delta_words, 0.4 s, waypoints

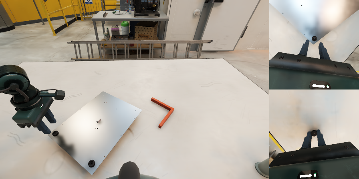R 640 485 181, 0 100 0, -4 0 100, 20. L -310 395 259, 0 100 1, 4 1 -100, 34. Base. Camera 501, 0 65 76, 100 0 0

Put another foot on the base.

R left 3 up 37 away 7 tipaway 0 close 11 L down 1 tipaway 0 B500500500
